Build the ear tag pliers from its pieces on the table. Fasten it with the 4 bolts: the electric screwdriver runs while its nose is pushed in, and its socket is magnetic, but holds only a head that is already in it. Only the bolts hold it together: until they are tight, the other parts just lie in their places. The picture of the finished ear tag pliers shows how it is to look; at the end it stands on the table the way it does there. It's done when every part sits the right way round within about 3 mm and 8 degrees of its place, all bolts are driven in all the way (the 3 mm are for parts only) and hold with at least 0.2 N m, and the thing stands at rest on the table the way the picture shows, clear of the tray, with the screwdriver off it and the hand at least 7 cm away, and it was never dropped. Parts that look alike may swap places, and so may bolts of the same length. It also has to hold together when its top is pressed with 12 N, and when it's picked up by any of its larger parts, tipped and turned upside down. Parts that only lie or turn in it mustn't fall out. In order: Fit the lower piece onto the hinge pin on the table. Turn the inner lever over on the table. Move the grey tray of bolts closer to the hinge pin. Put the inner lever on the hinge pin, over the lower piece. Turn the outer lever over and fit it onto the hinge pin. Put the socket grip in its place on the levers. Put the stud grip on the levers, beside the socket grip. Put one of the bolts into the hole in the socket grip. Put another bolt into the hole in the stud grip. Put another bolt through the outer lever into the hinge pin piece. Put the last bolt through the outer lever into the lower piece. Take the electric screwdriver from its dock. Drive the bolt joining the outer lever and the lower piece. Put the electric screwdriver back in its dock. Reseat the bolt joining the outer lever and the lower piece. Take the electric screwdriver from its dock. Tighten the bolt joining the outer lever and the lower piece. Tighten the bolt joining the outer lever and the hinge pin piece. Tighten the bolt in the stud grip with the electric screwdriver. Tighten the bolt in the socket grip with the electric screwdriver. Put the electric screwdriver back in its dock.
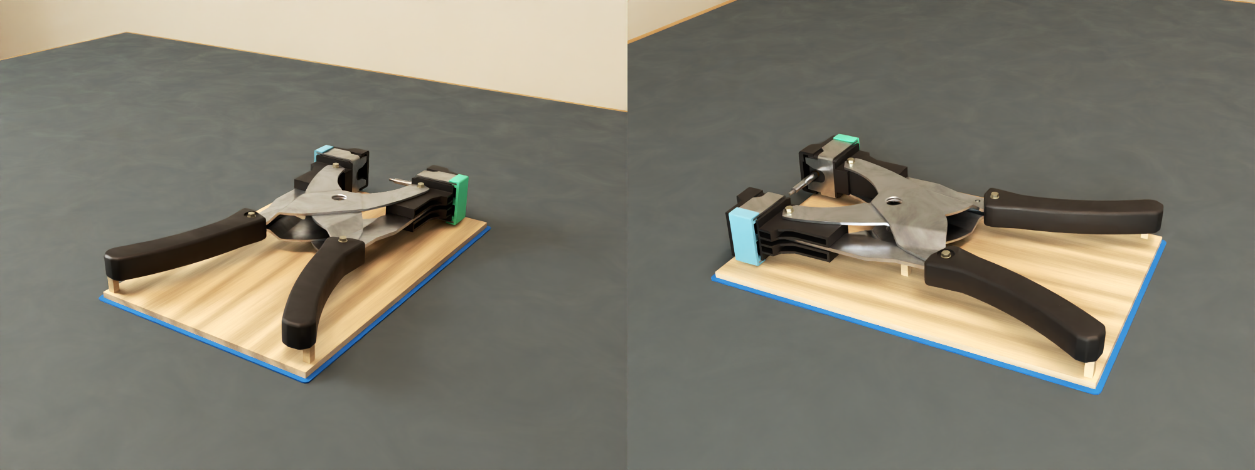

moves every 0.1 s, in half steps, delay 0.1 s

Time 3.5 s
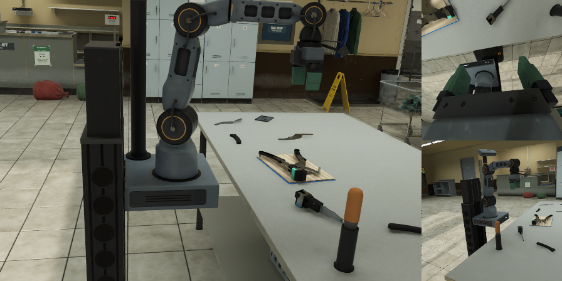C517 R574548550500600499518499402094e491505564

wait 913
R500504500500502500460
R504520497500508500460
R509540495500516502460
R513562492500526502500
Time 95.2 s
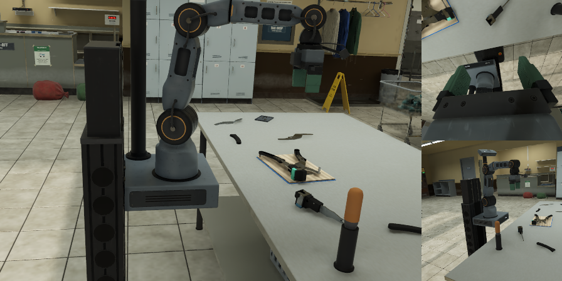C517 R574550549500600499514499401094e491505564

R515576490500534502500
R516588485503538504460
R520596483503540504461
R522600485500542502500
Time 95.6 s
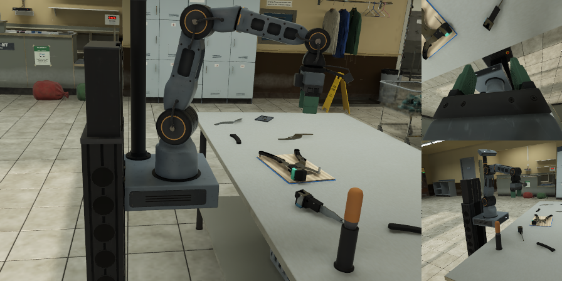C517 R577564547498600500493500400067e496505563

R523598489500542502500
R524596486500542502500
R524598482501542504500
R520600483503542504500
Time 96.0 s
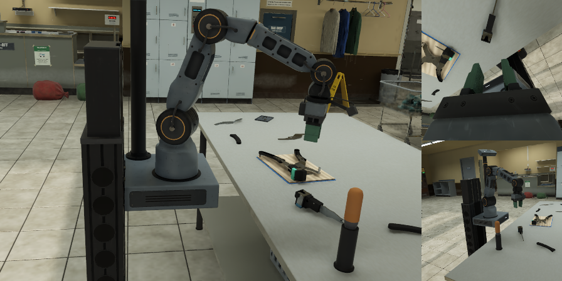C517 R583588544496600502460500408037e506508560

R518600487502542502500
R520598487500540502500
R521594489500538502500
R521588491500536502500
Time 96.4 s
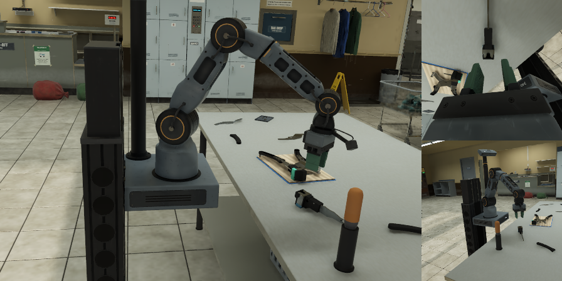C517 R587608541495600504435500424037e518513556

R519576491500530502500
R513556494500520500500
R508538497500510500500
R502518500500504500500
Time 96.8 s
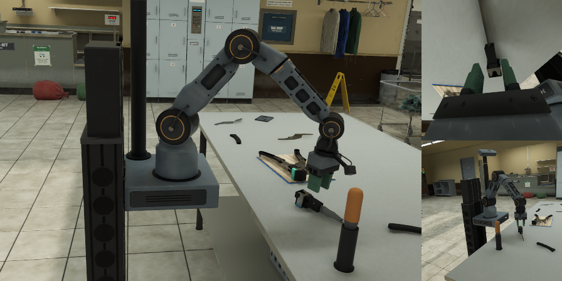C517 R590623540495600506422499438037e528520553

R500506500
hold
hold
hold
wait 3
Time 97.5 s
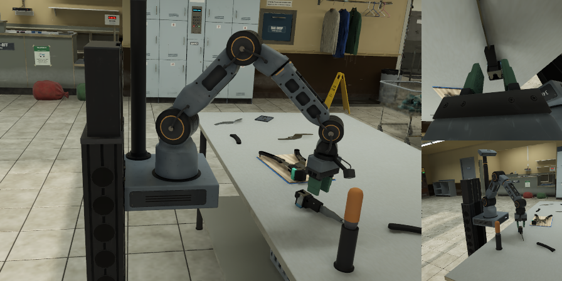C517 R590624540495600506421499438037e529521553

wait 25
R500502500
R500512500
R500524500
R500534500500498500500
R502538502
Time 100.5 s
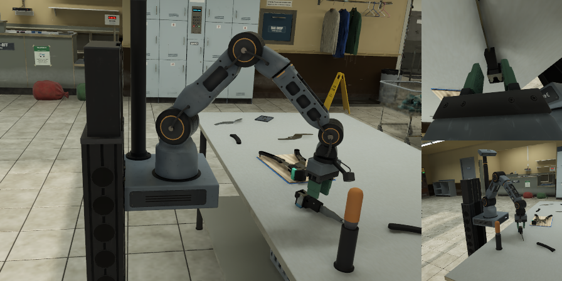C517 R590627540495600506421499438037e531522553

R502534502500498498500
R500528500
R498518500
R500510500
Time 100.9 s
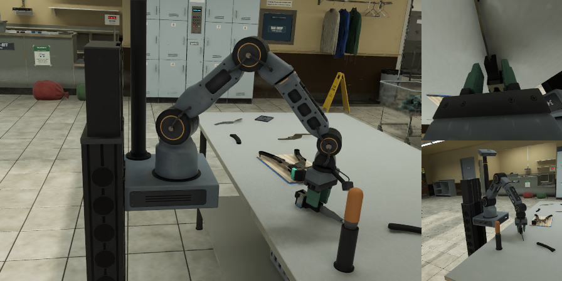C517 R590635540495600506422500437037e534525552

hold
hold
R500500500500498500493
hold
hold
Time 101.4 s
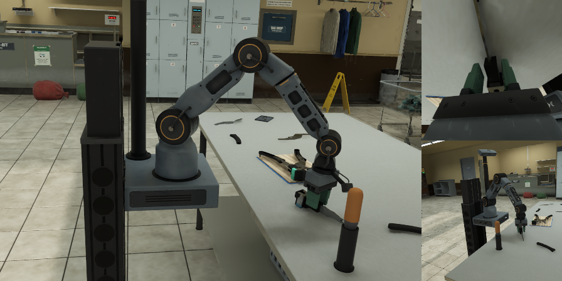C517 R590635540495600506422500437037e535526552

R500500500500502500493
hold
R500500500500500500493
hold
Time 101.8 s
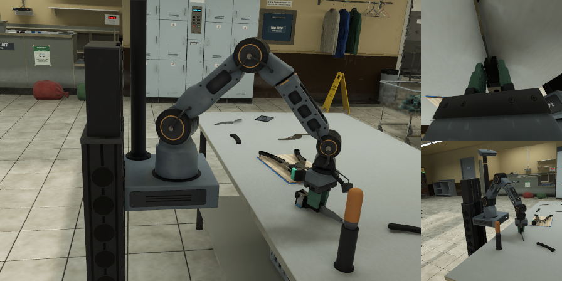C517 R590635540495600506422500437026e535526552

R500500500500500500493
hold
hold
R500500500500500500504
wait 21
R500496500500498502500
R500488500498496502500
R498480500496488503500
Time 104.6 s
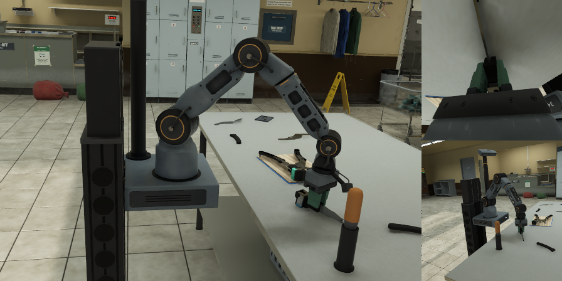C517 R590635540495600506422500437021e535526552

R496476503490476503500
R493478505485464508500
R493482505481452511500
R491486505477446511500
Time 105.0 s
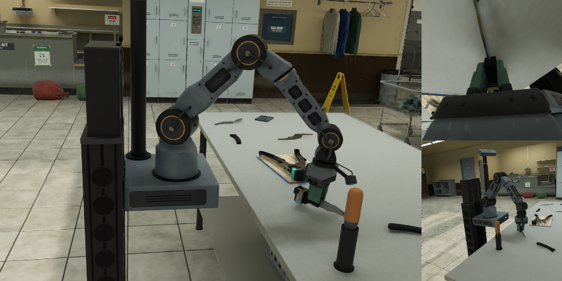C517 R590631540492600500431495428021e533524554

R491490505475442512500
R493496507475440512500
R493500505476438514500
R493504505477444511500
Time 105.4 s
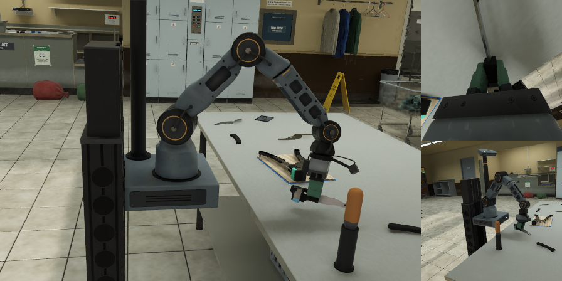C517 R588629541488597477470474408021e532523559

R493506507479450511500
R497512507479460509500
R497514507477472506500
R497514509470484502500
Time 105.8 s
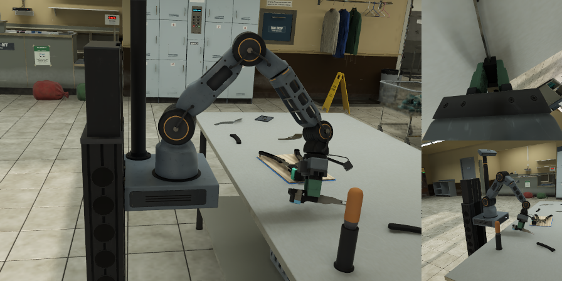C517 R587630542493591458507459409021e533523564

R498514510462492502500
R499514510456496501500
R500510512451498497500
R500506512457498496500
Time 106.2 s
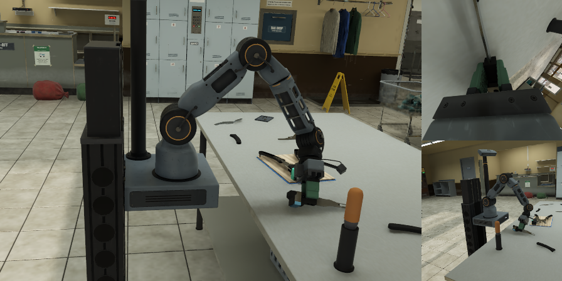C517 R587634544496577436515437424021e538528571

R499504510465498499500
R501502506478498499500
R498502502
hold
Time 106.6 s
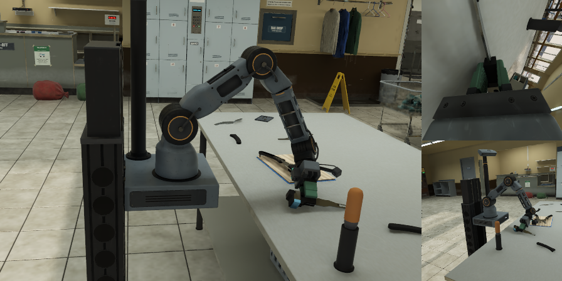C517 R587635546499558419514420442021e543534578

hold
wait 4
R500500500500500500514
R501500504500500500505
R501500508500500500510
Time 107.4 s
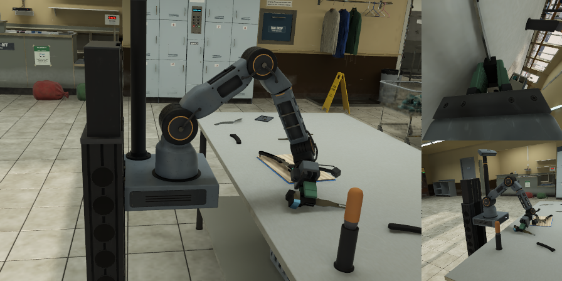C517 R587635547499558418514419443021e543534578

R501500510
R501500510502502502513
R501500508514502502500
R501502508526504500513
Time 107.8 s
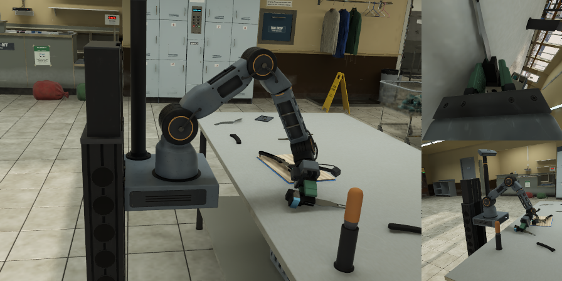C517 R587635549498559419514420441032e543535579

R501502504533504501500
R501502506535504503500
R499502506535504503500
R499504508535506501500
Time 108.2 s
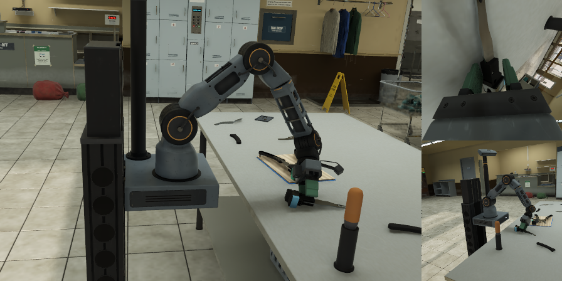C517 R587635550495574433513434426041e540530575

R499506508533506501500
R501504508531504502500
R501502506518502501500
hold
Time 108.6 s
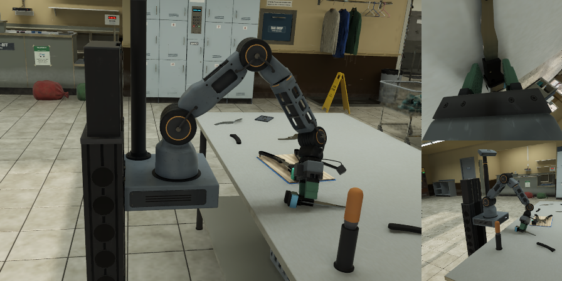C517 R587636551492588454511455412041e537527570

R500500500
hold
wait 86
R500492500
R500482500502500500517
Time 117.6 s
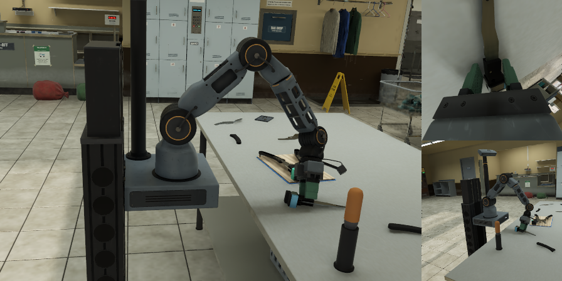C517 R587636551492589454511455411041e537527570

R498466498506502499500
R496456499512506498500
R493452497524512498500
R489458496534516497500
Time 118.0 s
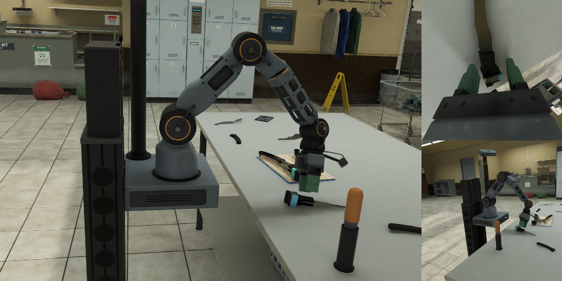C517 R586629551491591460508461408057e533523568

R487476494540520496500
R487496494540520498500
R491510493532516499500
R493514495522510499500
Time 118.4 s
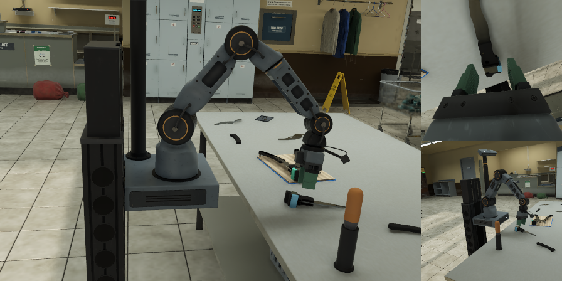C517 R583625550489599488495487401058e527518562

R496510499512506498500
hold
hold
hold
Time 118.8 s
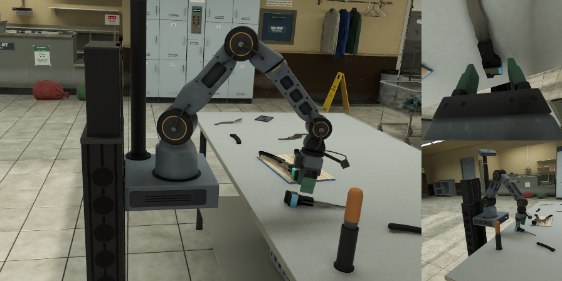C517 R583627550490599496491495401058e527519559

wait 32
R500502500
R500508502
R498518502
R498530502502500502500
R500540502
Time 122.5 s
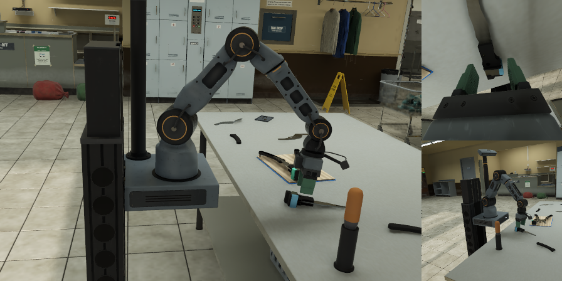C517 R583629550489599496491495401058e528519559

R502540500
R500534500
R500522500
R500512500
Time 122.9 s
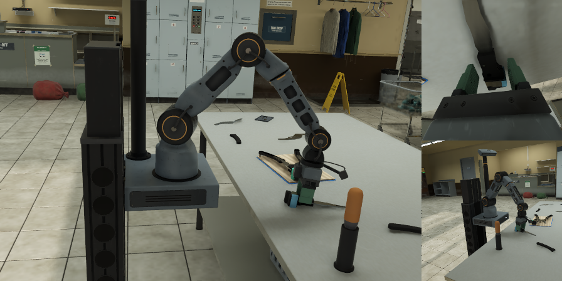C517 R583636550489599497491496400058e533523559

hold
R500502500
R500502500500500500460
R500500500500500500460
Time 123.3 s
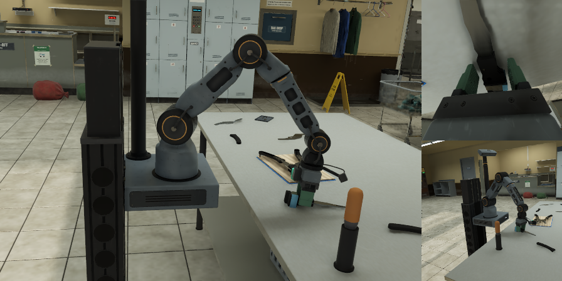C517 R583638550489599497491496400058e534524559

R500500500500500500460
hold
R500500500500500500460
R500500500500500500490
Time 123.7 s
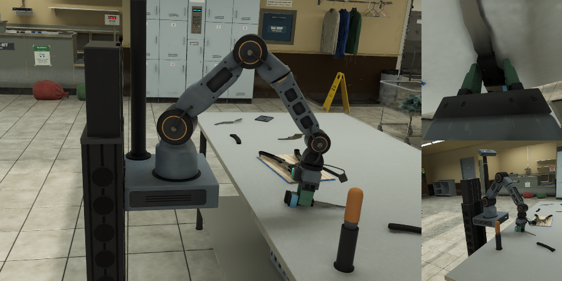C517 R583638550489599497492496400040e534524559

R500500500500500500490
R500500500500500500490
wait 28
R500496500
R500490500
R503482504500496500500
R506474513500488498500
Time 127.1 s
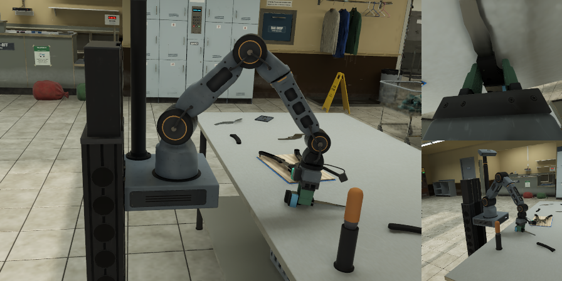C517 R583637550489599497491496400040e533524559

R514470526499476496500
R521470543499462494500
R529470558499450492500
R533472570499440490500
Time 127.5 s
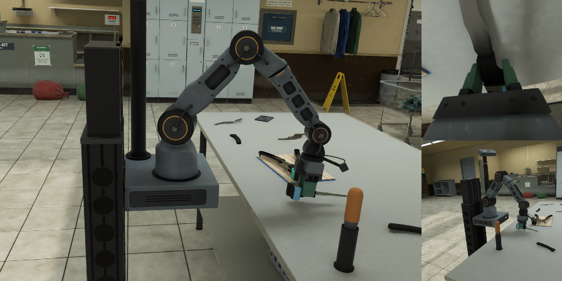C517 R585633554491599495504495400040e531521562

R534474576497436490500
R536474576497434490500
R536474576499434490500
R534476576499434490500
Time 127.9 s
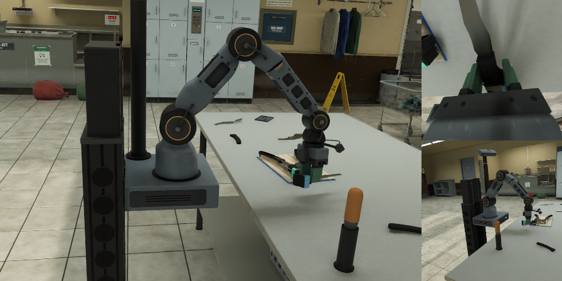C517 R592626571502600491550491414040e529520569

R534478576498434488500
R534478576499434490500
R534480576499434490500
R532484576499434490500
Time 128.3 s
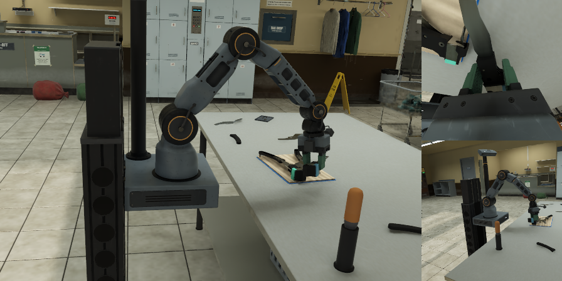C517 R599621587513599493584485447040e528520575

R530486578498434488500
R530490580498434488500
R529498574499438490500
R530510566499444492500
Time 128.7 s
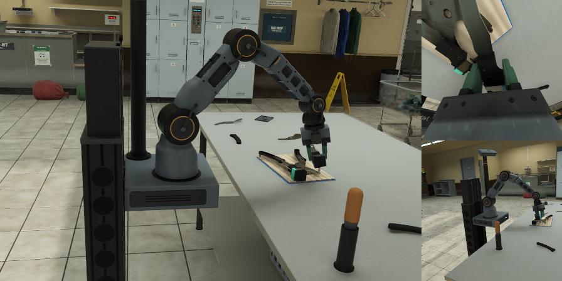C517 R606619603522597500597478492040e529522581

R524520553499454492500
R516530538499468494500
R509534523499480496500
R505532509
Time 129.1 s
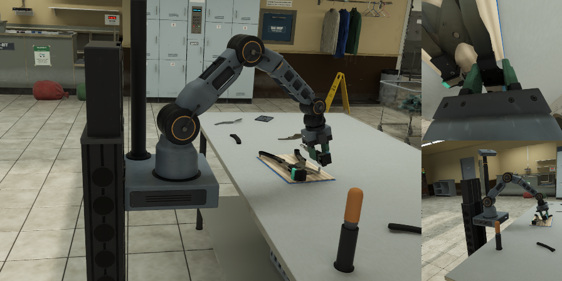C517 R611622615526596507593473525040e533526585

R500520502
R498508498
hold
hold
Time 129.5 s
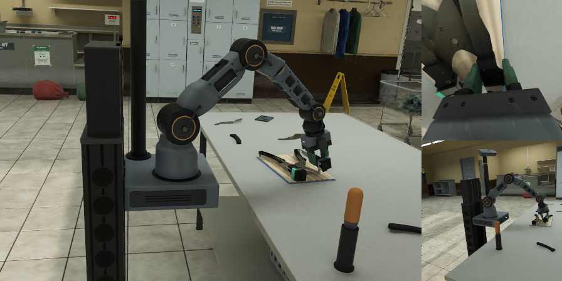C517 R611627616527596508592472529040e535529587

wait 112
R500502500
R502506502
R504510501
R502508500
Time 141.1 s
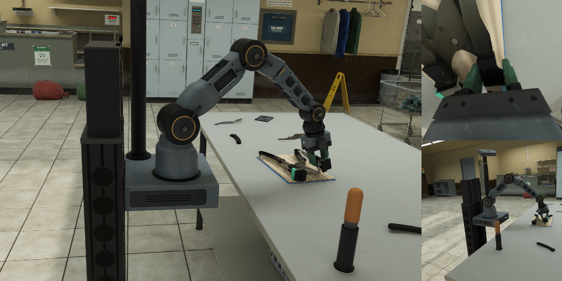C517 R611628616526596508592472529040e535529587

R500506500
R500504498
R499504496
R499502496
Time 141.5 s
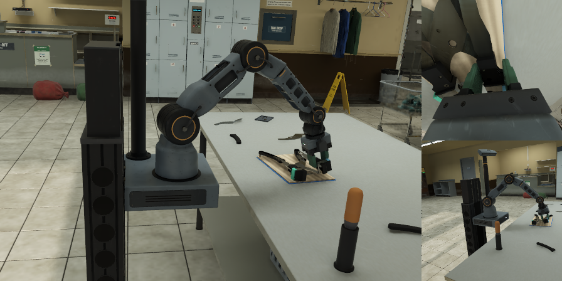C517 R612630616526596508592472529040e536530587

R498502498
R498502502
R497502505
R499502504500500502500
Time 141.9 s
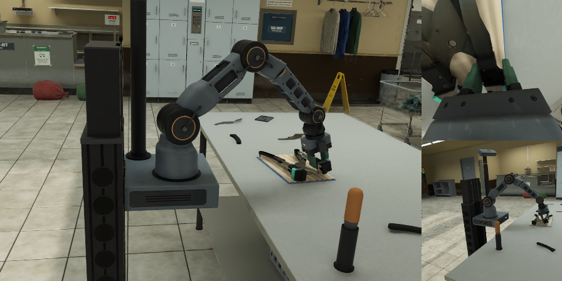C517 R612630616527596508592472529040e536530587

R502502502
R504502499
R506502497
R506502499
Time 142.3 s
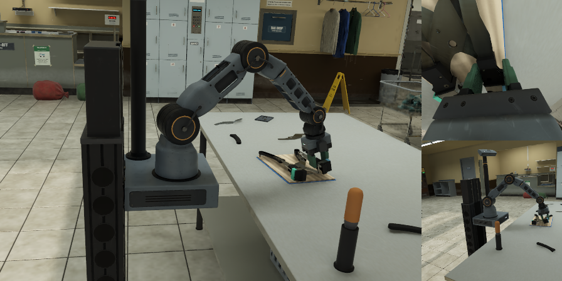C517 R612630616526596507592473528040e536530587

R507504503
hold
hold
R507502503499498504500
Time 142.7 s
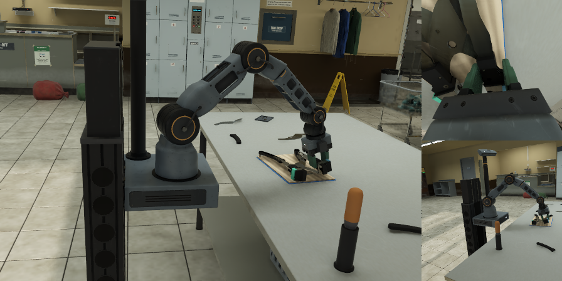C517 R612630617525596507592474528040e537531587

R506502501498498510500
R508502501496500515500
R506502501496500515500
R506502501496500515500
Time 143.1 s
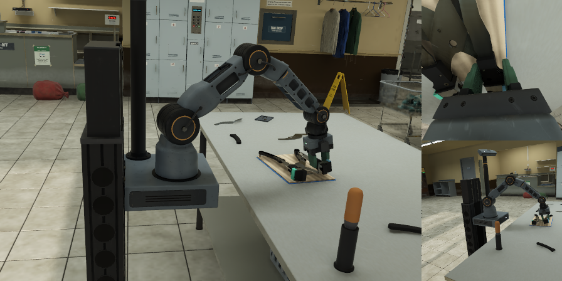C517 R612630617518598505594482529040e539533588

R506502501498500512500
R504502501498500512500
R504502501496498511500
R504504501498498510500
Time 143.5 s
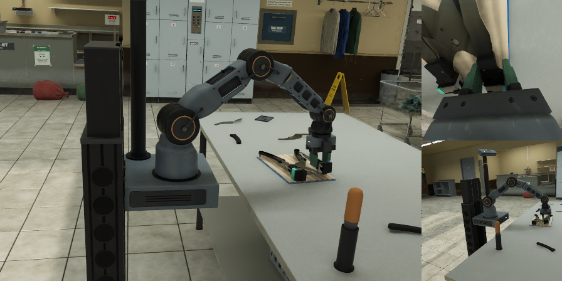C517 R612631617507600502595493529040e542537589

R504504499497500509500
R504504499499500506500
hold
hold
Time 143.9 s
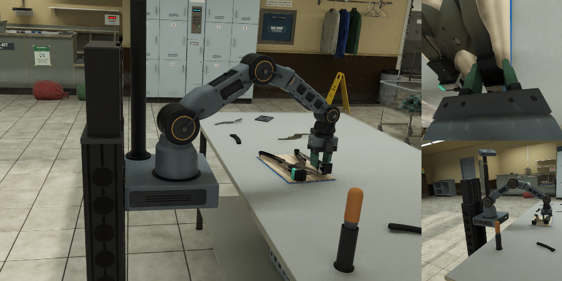C517 R612631617499600499595501530040e544541589

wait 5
R502500500
R500500498501498496500
R499500496501496496500
R502500500
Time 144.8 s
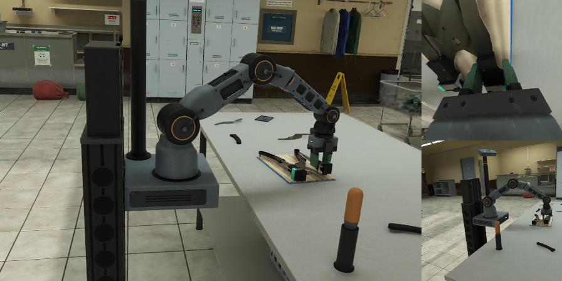C517 R612631617501600500595499531040e544540589

R502502502498500502500
R501502504498502500500
R498502502498504498500
R498502500500506498500
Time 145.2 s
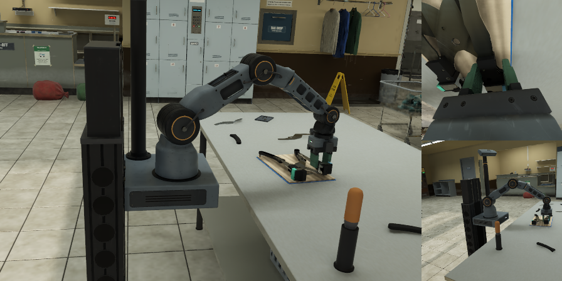C517 R612632617500600499595500531040e544541590

R498502498
R499502496502502500500
R501504496
R502504498502498500500
